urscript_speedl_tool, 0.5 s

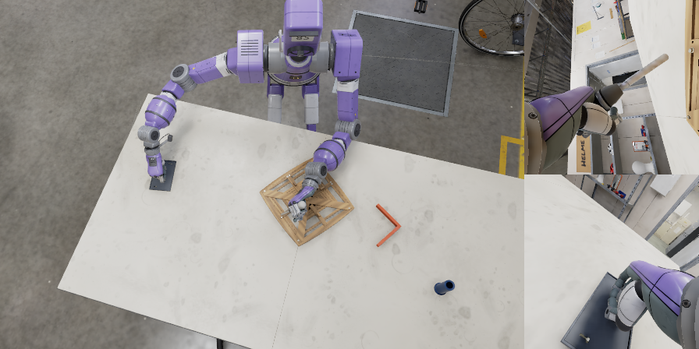R -495 1677 733, 7 100 0, -1 0 -100, 0, tips 18 40 106, 19 53 107, 6 45 63, -10 43 55. L 101 1534 464, 19 23 -96, 90 34 26, 0, tips 35 -64 102, 20 -39 67, 5 -38 66, -9 -35 60. Base. Camera 1689, -3 92 40, 100 3 0

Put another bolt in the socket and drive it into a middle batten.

speedl(in_tool([-0.008, -0.028, 0.010, 0.03, 0.00, -0.45]), a=5) # right
rq_move(255) # right
set_thumb([0.000, 0.000, 0.000]) # right
set_index([0.000, 0.000, 0.000]) # right
set_middle([0.000, 0.000, 0.000]) # right
set_ring([0.000, 0.000, 0.000]) # right
speedl(in_tool([0.000, 0.000, 0.000, 0.00, 0.00, 0.00]), a=5) # left
rq_move(255) # left
set_thumb([0.000, 0.000, 0.000]) # left
set_index([0.000, 0.000, 0.000]) # left
set_middle([0.000, 0.000, 0.000]) # left
set_ring([0.000, 0.000, 0.000]) # left
set_base([0.000, 0.000, 0.000])
